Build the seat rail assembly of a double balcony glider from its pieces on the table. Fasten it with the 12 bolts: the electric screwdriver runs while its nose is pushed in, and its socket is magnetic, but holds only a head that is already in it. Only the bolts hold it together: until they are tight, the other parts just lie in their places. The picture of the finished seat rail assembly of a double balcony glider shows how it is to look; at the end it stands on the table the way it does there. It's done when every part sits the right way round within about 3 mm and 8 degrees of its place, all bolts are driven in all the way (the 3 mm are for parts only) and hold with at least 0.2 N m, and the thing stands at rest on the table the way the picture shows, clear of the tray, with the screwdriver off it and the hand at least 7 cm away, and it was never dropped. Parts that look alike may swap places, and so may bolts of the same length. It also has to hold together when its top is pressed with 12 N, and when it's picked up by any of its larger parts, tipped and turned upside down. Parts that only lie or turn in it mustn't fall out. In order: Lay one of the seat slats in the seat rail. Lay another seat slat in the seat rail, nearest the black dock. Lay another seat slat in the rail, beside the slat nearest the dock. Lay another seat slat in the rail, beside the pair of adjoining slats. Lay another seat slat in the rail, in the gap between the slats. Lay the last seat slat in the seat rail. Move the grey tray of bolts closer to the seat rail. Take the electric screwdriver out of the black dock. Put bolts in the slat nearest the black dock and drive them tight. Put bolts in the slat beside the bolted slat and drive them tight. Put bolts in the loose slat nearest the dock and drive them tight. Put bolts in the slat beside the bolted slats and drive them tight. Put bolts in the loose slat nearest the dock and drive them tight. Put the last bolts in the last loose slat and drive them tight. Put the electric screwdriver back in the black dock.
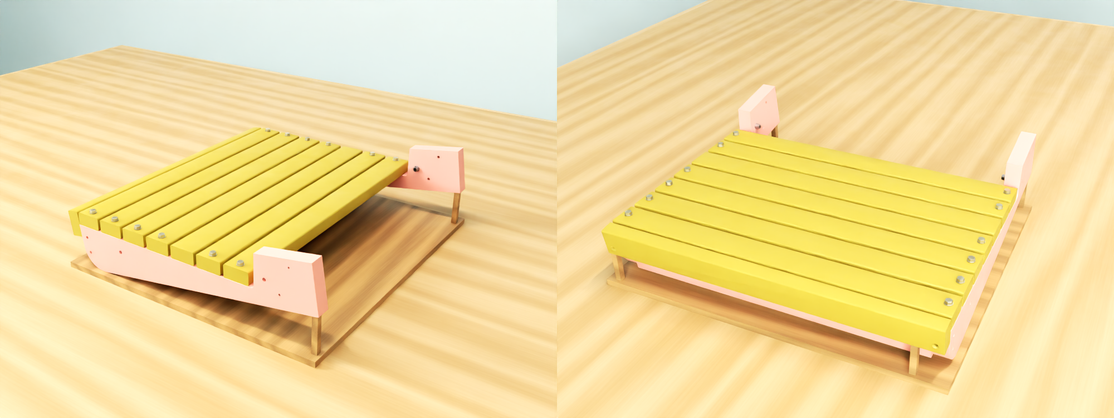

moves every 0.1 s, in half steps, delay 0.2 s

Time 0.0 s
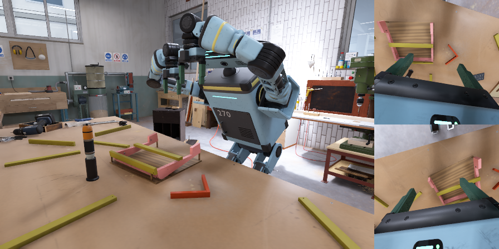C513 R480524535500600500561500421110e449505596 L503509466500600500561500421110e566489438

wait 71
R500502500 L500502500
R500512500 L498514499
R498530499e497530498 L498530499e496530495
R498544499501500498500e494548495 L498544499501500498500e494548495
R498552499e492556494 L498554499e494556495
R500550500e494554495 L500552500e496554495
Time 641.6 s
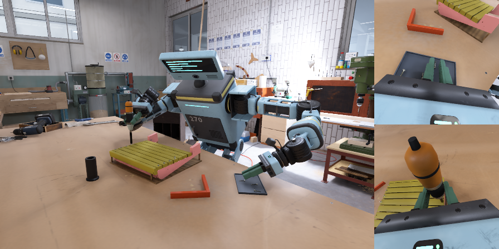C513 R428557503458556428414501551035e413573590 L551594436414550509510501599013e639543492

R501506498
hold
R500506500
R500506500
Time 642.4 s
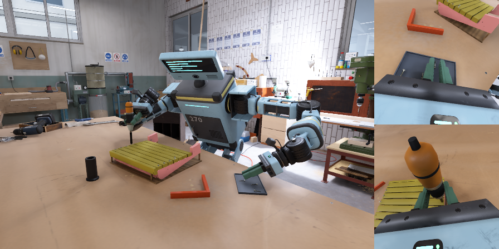C513 R428557503458555428414500551035e413574590 L551594436414550509510501599013e639543492

hold
hold
R500508500
hold
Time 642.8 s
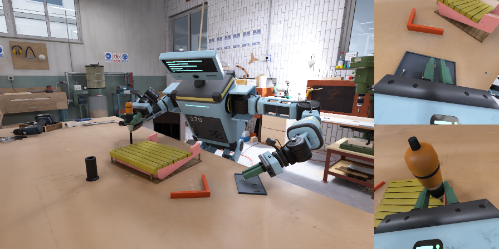C513 R428557503458555428414501551035e413574590 L551594436414550509510501599013e639543492

hold
hold
hold
hold
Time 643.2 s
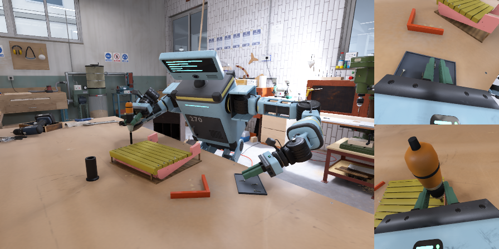C513 R428557503458555428414500551035e413574590 L551594436414550509510501599013e639543492

hold
hold
hold
hold
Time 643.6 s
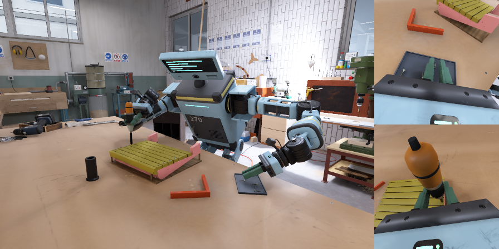C513 R428557503458555428414500551035e413574590 L551594436414550509510501599013e639543492

hold
hold
hold
hold
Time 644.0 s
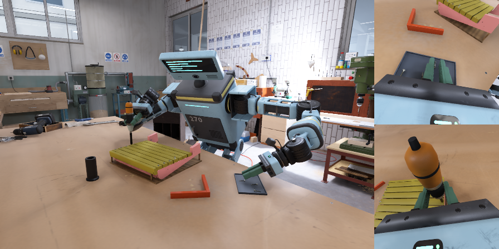C513 R428558503458555428414500551035e413574590 L551594436414550509510501599013e639543492

R500496500
R500482500e488470496
R512472491502496501500e483452492
R529462479500490500500e488448483
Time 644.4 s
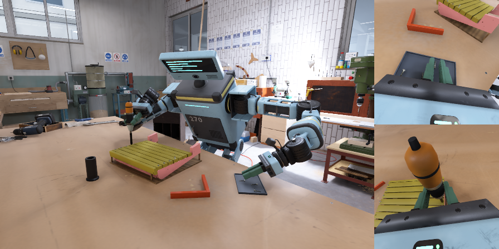C513 R428557503458556429414500551035e412572590 L551594436414550509510500599013e639543492

R549470459500480500500e493446477
R566474440498470499500e503452467
R580478432498464499500
R590482433500462500500
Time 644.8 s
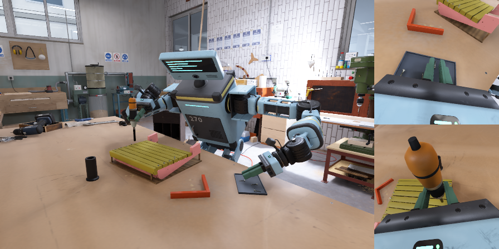C513 R437550494468556424408500539035e411560585 L551594436414550509510500599013e639543492

R592488432499462502500
R591492431497460500500
R587496433498460499500
R587500433498462499500
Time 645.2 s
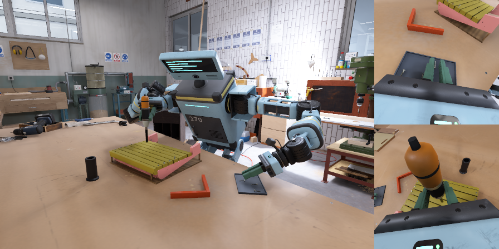C513 R457548479491556418401500511035e418558573 L551594436414550509510501599013e639543492

R588500434498462499500
R589498437497462500500 L500500500
R585498442497464500500
R576502447498468499500
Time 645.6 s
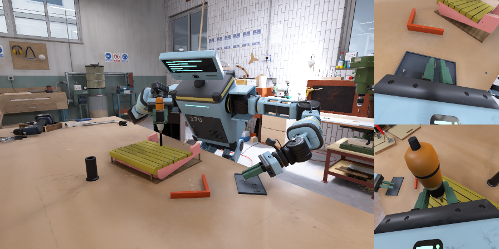C513 R475548465514556419401500483035e428556564 L551594436414550509510501599013e639543492

R559508459498474499500
R538512476498482499500
R520512490
R507510498
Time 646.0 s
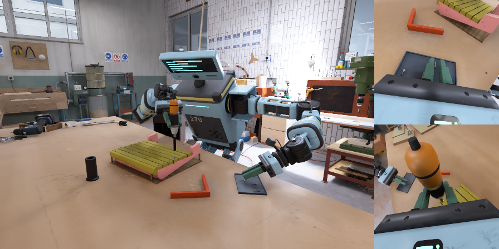C513 R488550456530556423407500464035e436555557 L551594436414550509510500599013e639543492

R502508501500498500500
R500508503
R500506500
R500506500
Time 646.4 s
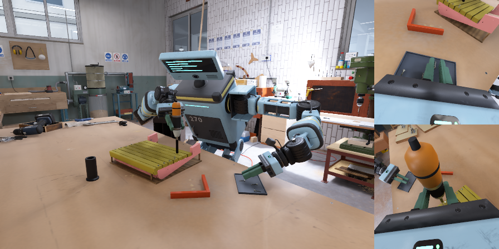C513 R489553456531556423407500463035e437556557 L551594436414550509510501599013e639543492

R502504501
R502504501
hold
R500500500
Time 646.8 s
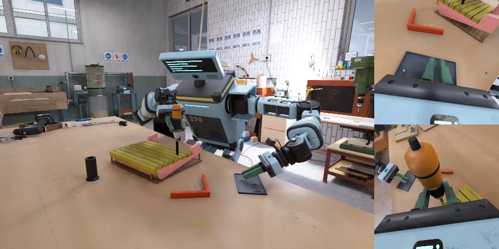C513 R489554456531556423407500463035e437557558 L551594436414550509510500599013e639543492

hold
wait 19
R496500499
R488500499
R487500497
